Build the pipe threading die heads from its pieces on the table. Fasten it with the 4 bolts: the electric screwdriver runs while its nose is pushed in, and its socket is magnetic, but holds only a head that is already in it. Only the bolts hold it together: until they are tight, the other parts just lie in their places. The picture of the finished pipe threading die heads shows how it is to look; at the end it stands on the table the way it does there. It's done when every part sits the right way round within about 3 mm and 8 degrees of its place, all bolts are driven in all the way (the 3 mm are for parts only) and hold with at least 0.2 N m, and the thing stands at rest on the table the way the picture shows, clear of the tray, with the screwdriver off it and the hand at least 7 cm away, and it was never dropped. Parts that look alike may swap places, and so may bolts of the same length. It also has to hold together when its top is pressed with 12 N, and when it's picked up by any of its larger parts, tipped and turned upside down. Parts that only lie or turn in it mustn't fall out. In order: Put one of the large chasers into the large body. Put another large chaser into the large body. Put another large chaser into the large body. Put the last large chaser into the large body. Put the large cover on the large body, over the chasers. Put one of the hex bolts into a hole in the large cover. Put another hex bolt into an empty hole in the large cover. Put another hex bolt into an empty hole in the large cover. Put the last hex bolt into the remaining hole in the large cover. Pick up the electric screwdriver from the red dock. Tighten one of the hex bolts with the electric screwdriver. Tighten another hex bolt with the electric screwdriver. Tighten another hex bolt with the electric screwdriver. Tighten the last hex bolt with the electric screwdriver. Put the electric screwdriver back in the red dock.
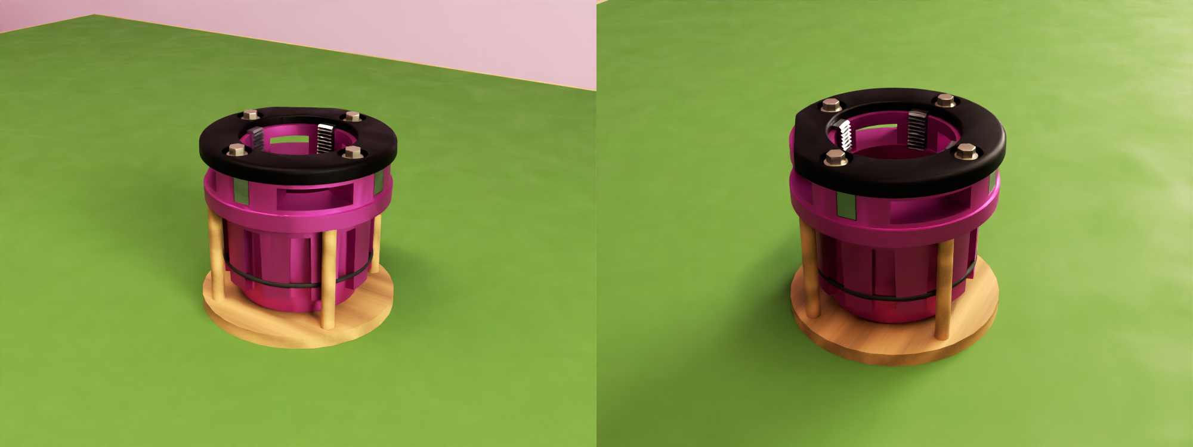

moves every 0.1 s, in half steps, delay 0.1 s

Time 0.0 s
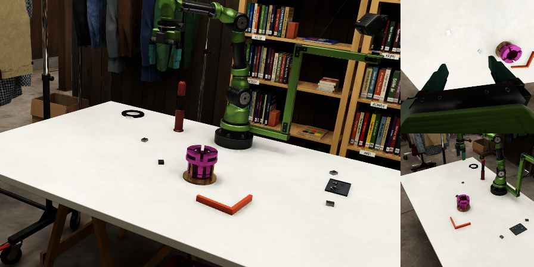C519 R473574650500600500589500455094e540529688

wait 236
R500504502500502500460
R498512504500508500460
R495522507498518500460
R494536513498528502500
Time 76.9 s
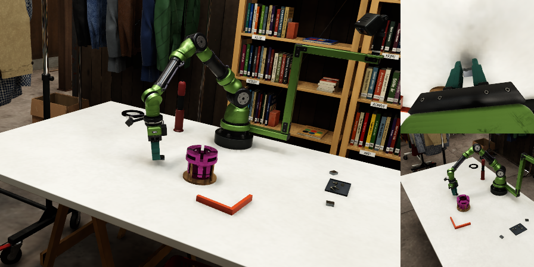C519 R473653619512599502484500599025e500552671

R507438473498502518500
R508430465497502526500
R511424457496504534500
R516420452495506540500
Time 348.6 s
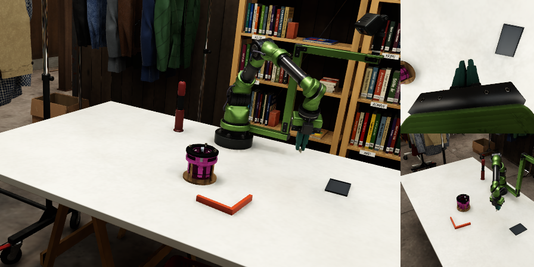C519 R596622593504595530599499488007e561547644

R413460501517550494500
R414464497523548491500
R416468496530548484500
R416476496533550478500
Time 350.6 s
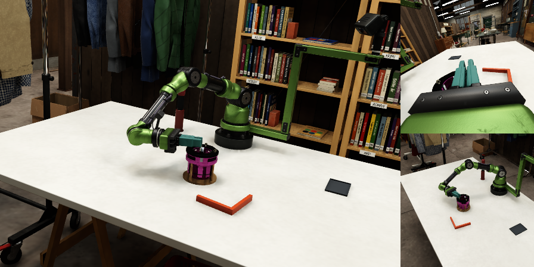C519 R513623585598494480480500402007e496581645

hold
hold
hold
hold
hold
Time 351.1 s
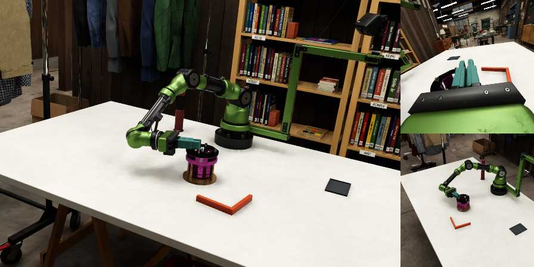C519 R512625584597493479479500402007e496583645

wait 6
R500502500
R500504498
hold
R500502500
R500502500
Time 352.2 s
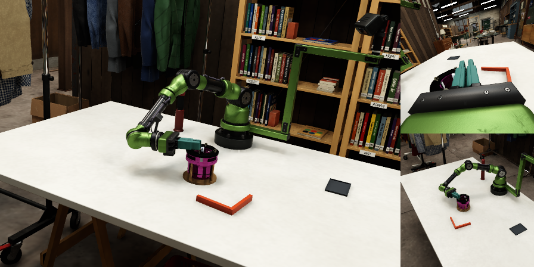C519 R512625584598493479479500402007e496583645

R500504500
hold
R500502500
R500502500
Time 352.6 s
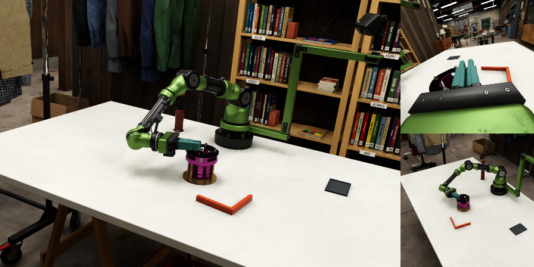C519 R512626584597493479479500402007e496583645

R500502500
R500504500
R500504500
R500506500
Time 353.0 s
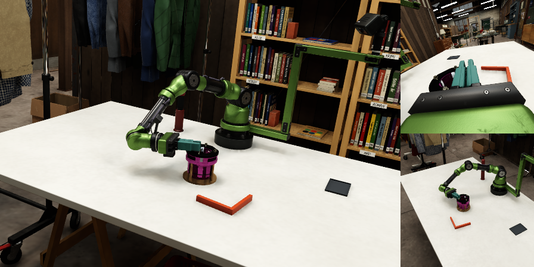C519 R512626584597493479479500402007e496584645

R500506500
R500506500
R500504500
R500504500
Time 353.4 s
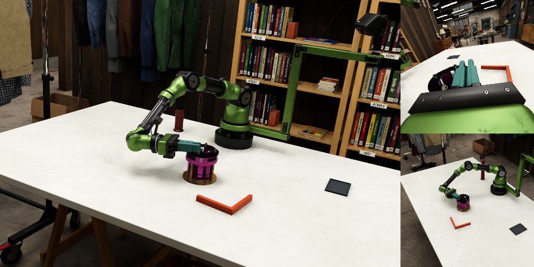C519 R512628584597493479479500402007e496585645

R500504500
hold
R500502500
hold
hold
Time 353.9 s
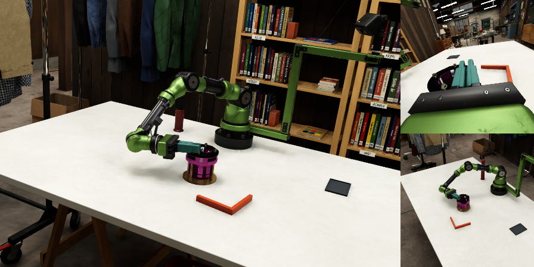C519 R512628584597493479479500402007e495585645

hold
R500502500500500502514
R500502500500500502511
hold
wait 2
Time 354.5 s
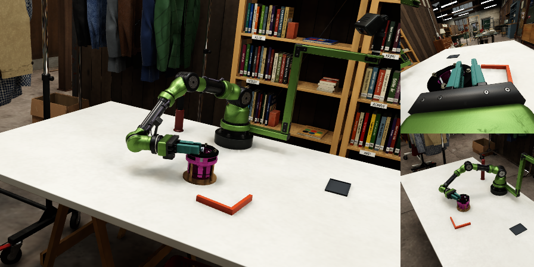C519 R512628584598494479479500402018e496585644

hold
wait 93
R500498500
R498494500
R498488500
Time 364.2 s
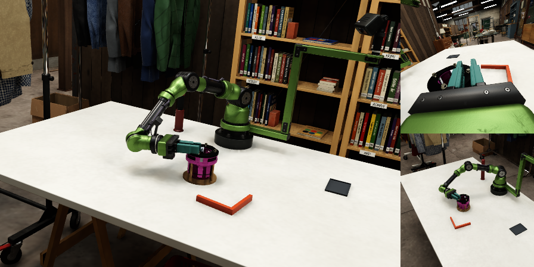C519 R512628584598494479479500402018e496585645

R498484502
R497476512501500504500
R495468524503500508540
R493462537502502514540
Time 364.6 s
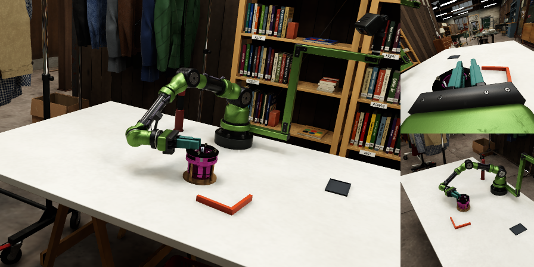C519 R511624586598496479479500402018e496582646

R494456550504502519540
R492452565507502525537
R492454582508502531500
R491454590508502533500
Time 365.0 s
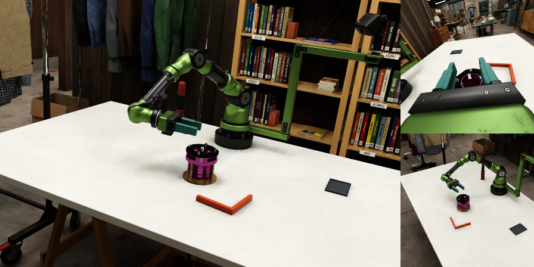C519 R510614598596513477476500403060e500565654

R490454594508502535500
R488458595509502537500
R486462597511502538500
R486466599511502538500
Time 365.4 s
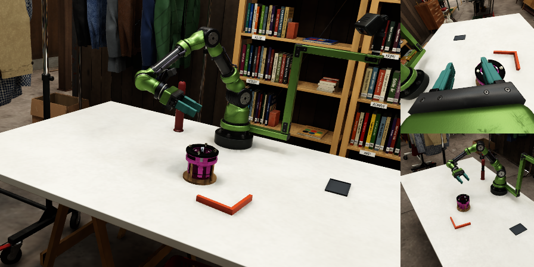C519 R508604619589539475474499404062e512545668

R484468599511502538500
R484470599511502538500
R485472603511502538500
R485474605513502540500
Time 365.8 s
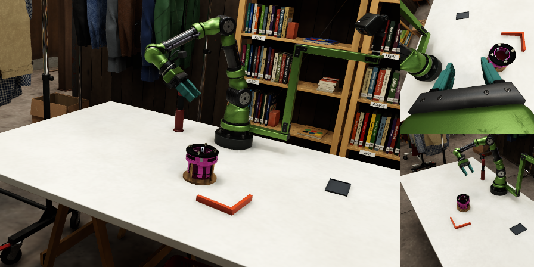C519 R504597643571567478470499404062e531532684

R481476604515502540500
R481482606515504540500
R484488609513504540500
R484494611515502540500
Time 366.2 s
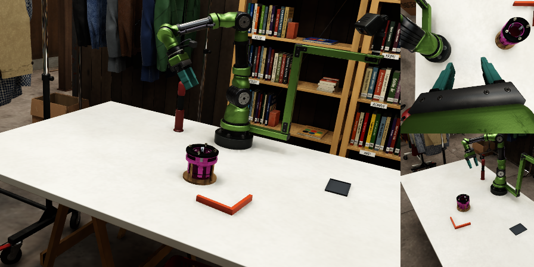C519 R501593663550585483468499405062e544529692

R482498611515502540500
R482502611515504540500
R482506613517504540500
R480508612517504540500
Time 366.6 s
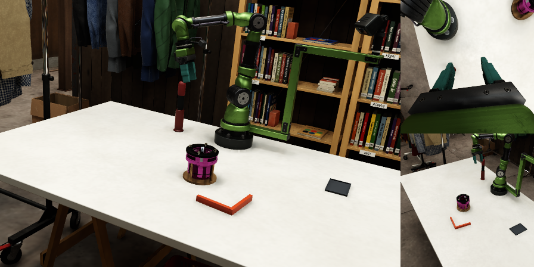C519 R498593687521597491465499406062e560529700

R478508610517504540500
R479512600516504536500
R481516586514502530500
R485516569511502524500
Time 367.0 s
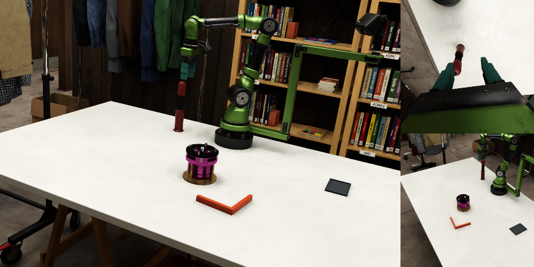C519 R493595709494600502463499407062e574532703

R489514553508502519500
R492512533506502513500
R496510516
R497506506502500502500
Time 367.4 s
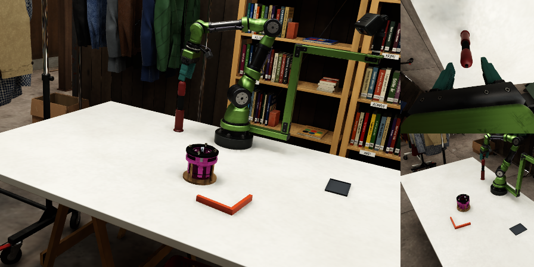C519 R491598719482598507461500408062e578534704

hold
R500500500
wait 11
R500504500
R498512502
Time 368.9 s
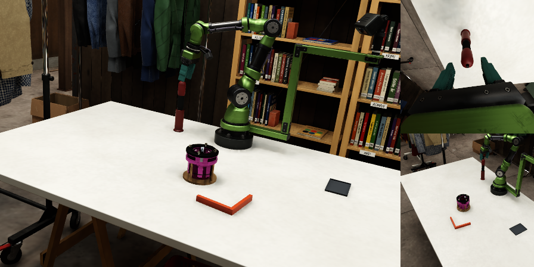C519 R491599720481598508461500408062e579534704

R496522503
R493536505
R491548505
R489554505
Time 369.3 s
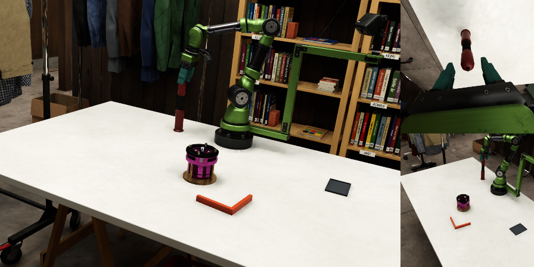C519 R490604720481598508461500408062e577533703

R489552505
R492546503
R494534503
R496520501
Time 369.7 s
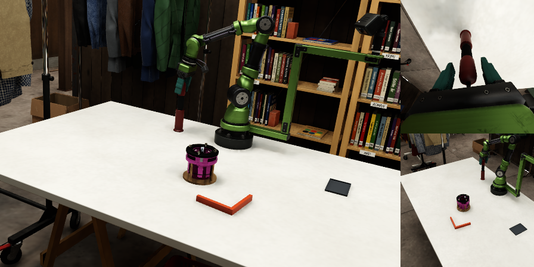C519 R488616721481598508461500408062e569531703

R498510502
hold
hold
R500498500500500502460
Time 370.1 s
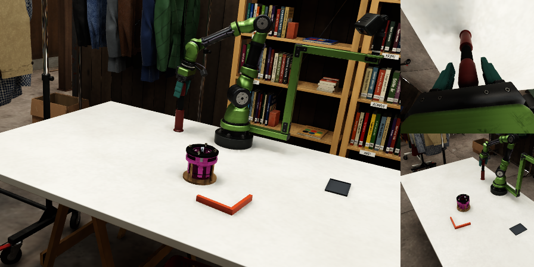C519 R488618722481598508461500408062e568530702

R498500500500500500460
R500500500500500500460
hold
hold
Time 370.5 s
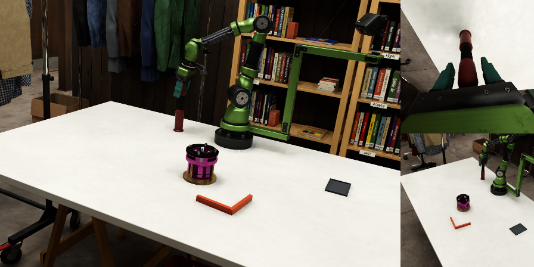C519 R487618722481598508461500408062e568530702

R500500500500500500460
R500500500500500500464
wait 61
R500498500
R500492500
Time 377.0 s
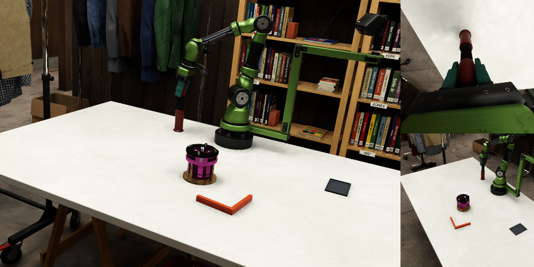C519 R488618722480598508461499408036e569531702

R500482500
R500472500
R500462502
R500452500
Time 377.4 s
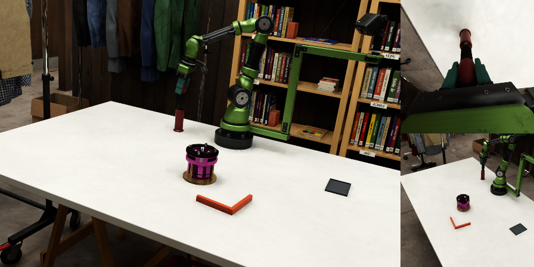C519 R488614722481598508461500408036e570531703

R500446500
R500442500
R498440498
R498440498
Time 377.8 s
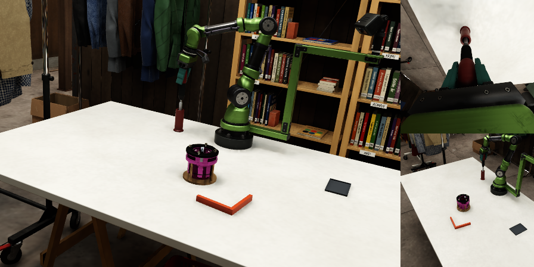C519 R488602722481598508462500408036e574532703

R503444492500496500500
R507448479500490500500
R509456463500484500500
R513462447500476500500
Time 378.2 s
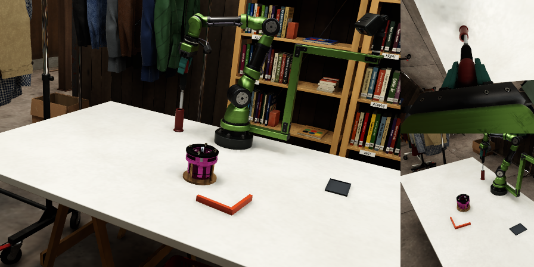C519 R489589717480598506468500405036e578533704

R515468431500468500500
R519476416500462500500
R522482404500458500500
R525484398500456500500
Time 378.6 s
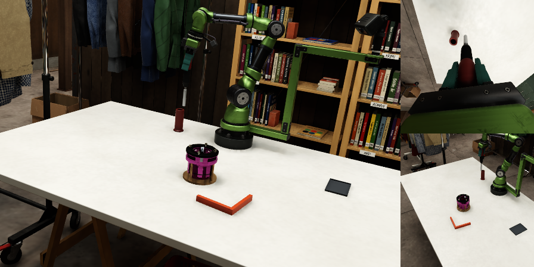C519 R492584702479598502491500400036e581535707

R527486397500454500500
R527488397498454500500
R527490397498452500500
R529492395498452500500
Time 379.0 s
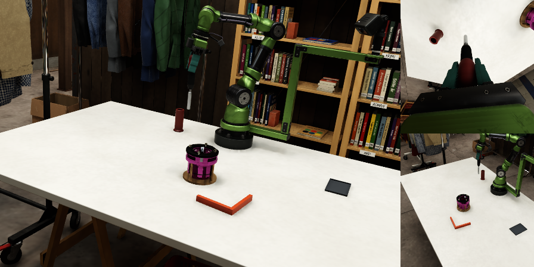C519 R498581679480598495525500403036e582536711

R529494393500454500500
R527496395500454500500
R527498397498452500500
R527502397498452500500
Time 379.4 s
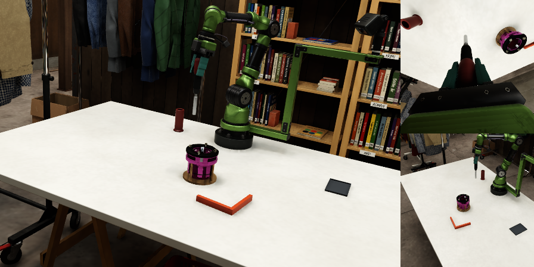C519 R504580656483598488558500418036e575534712

R527508397500454500500
R527510397500454500500
R527508395498454500500
R527508397498454498500
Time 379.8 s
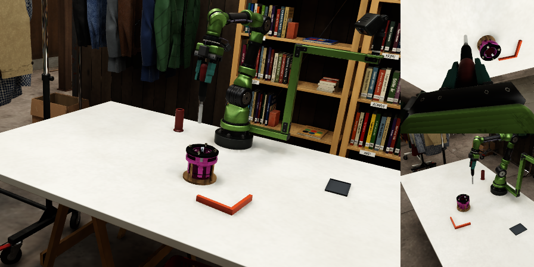C519 R511582634488598483582500443036e565530707

R524510404500456500500
R521512414498462500500
R517514428498468500500
R513512443498476500500
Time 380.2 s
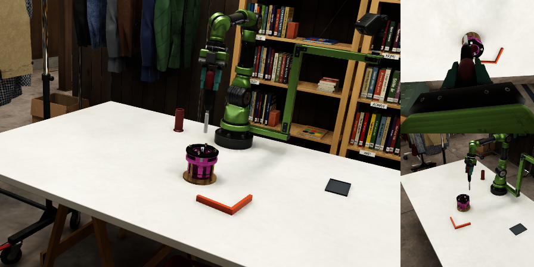C519 R516585614494598480596500471036e555528696

R509510461500484500500
R505506478500490500500
R501502490
hold
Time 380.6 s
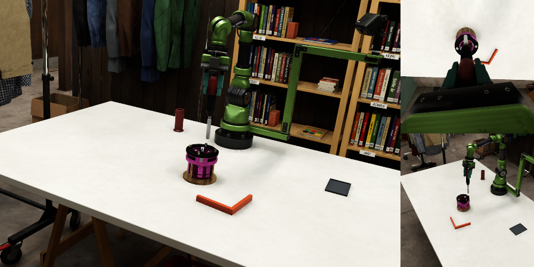C519 R518587607497598480598500482036e550528690

hold
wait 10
R500500498
R497504492
R496508485
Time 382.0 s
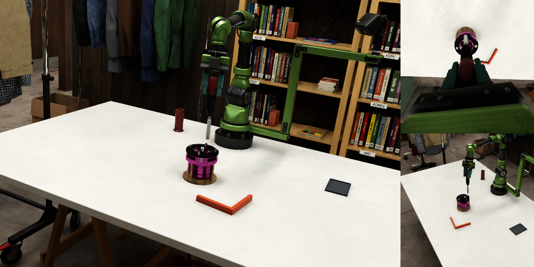C519 R518587606496598479598500482036e550528689

R497512490
R499512496
R500512500
R500512500
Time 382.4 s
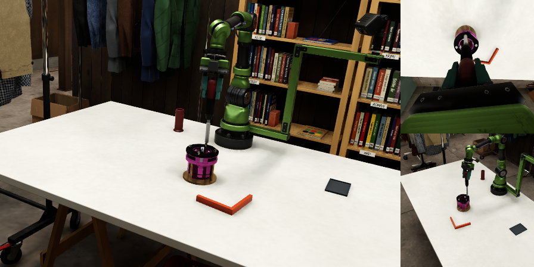C519 R518590604496598479598500482036e549528688

R500514502
R502518502
R502516502
R502514500
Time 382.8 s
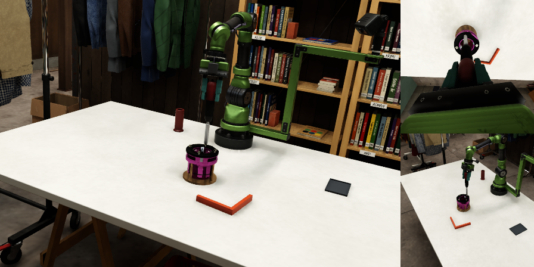C519 R517591604496598479598501482035e549528688

R500512500
R500512502
R500512502
R500512502
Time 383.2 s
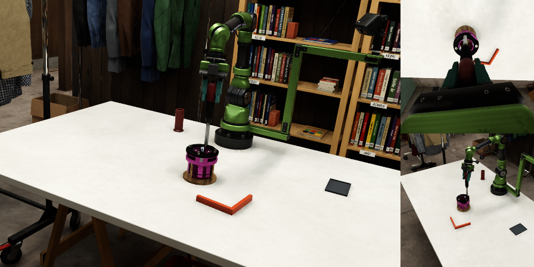C519 R518593604497598479598500482035e549528688

R500514502
R500514502
R500516502
hold
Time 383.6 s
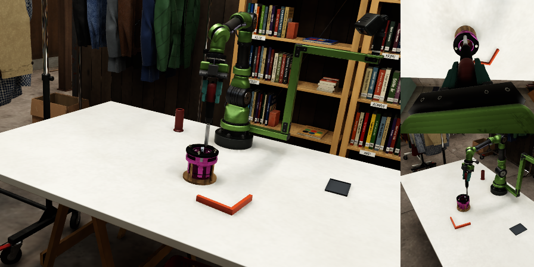C519 R518593604497598479598500482035e549528688

hold
hold
R500516502
hold
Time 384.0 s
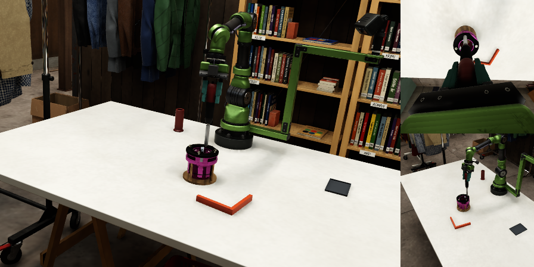C519 R518593604497598479598500482035e549528688

R500516502
hold
R500516502
hold
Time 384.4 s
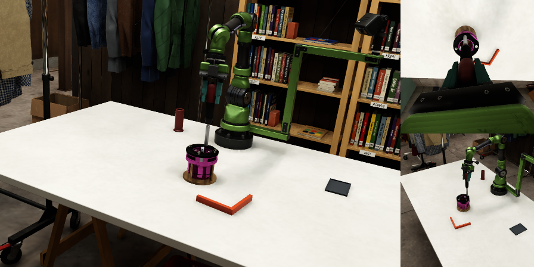C519 R518593604496598479598500482035e549528688

hold
R500516500
hold
R500516502
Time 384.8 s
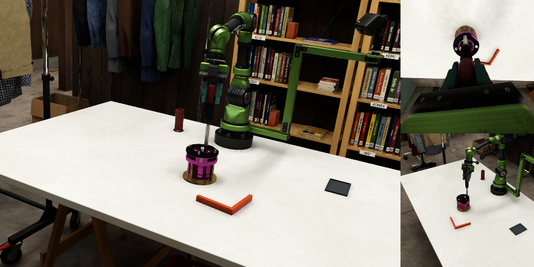C519 R518594604496598479598500482035e549529688

hold
hold
hold
R500516500
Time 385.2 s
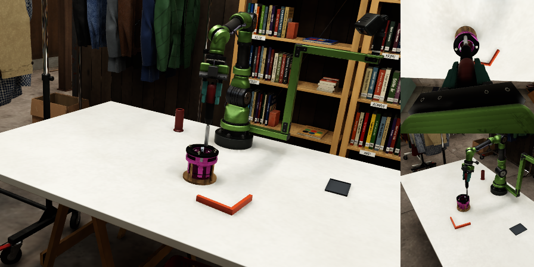C519 R518594604496598480599501483035e549529688

R500514500
hold
hold
R500516498
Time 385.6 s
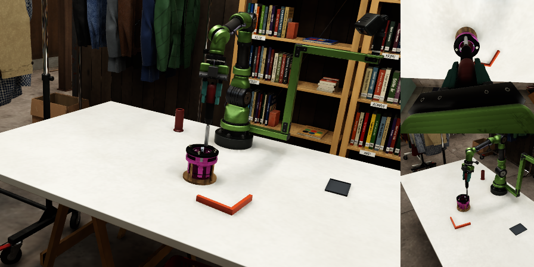C519 R518594605496598480598500483035e548529688

hold
hold
hold
hold
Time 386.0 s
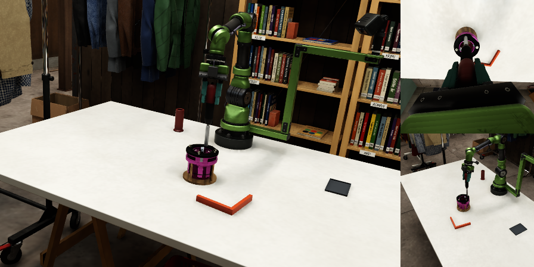C519 R517594604496598480598500482035e548529687

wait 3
R500514500
R500510500
R500504498
R500494498
R500482496
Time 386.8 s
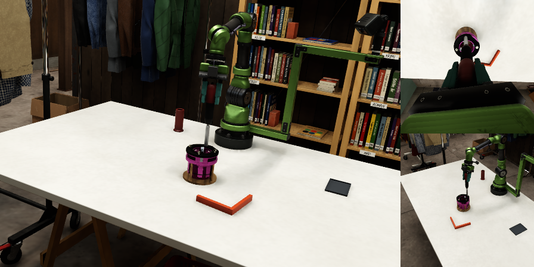C519 R517593604496598480598500482035e548529687

R501470494
R498454486
R491446475
R487446460
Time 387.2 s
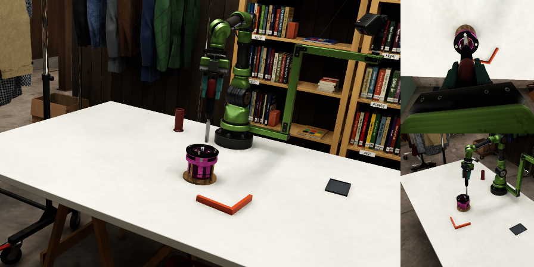C519 R517586602497598480598500482035e547529685

R483464443
R482490435e473516438
R483516441
R487530456
